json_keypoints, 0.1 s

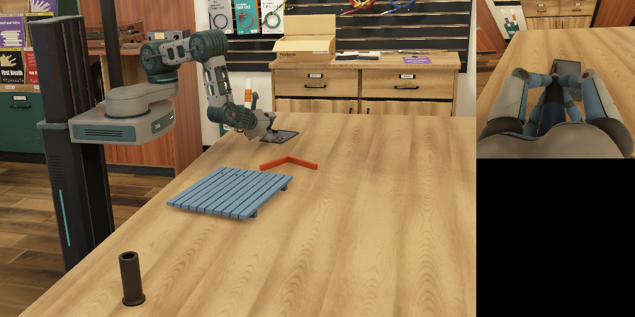R 456 299 819, 8 91 -40, 68 -34 -65, 24, tips 0 -22 155, 19 0 155, 0 21 155, -21 0 155. Base. Camera 994 -1666 1400, -30 90 -32, 95 30 -5
{"arm": {"points": [446.0, 189.5, 866.8, 441.1, 306.8, 833.8, 471.1, 291.6, 804.9], "thumb": [0.0, -22.0, 154.9], "index": [19.5, 0.0, 155.0], "middle": [0.0, 21.3, 155.4], "ring": [-21.2, 0.0, 155.2]}, "base": [0.0, 0.0, 0.000]}

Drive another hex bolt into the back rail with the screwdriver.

{"arm": {"points": [446.1, 193.7, 866.9, 446.1, 308.5, 828.9, 466.2, 298.2, 809.5], "thumb": [-1.0, -2.0, 144.0], "index": [-7.1, 0.0, 138.3], "middle": [-6.0, -11.7, 133.3], "ring": [11.5, 0.0, 133.7]}, "base": [-0.1, 0.0, 0.000]}
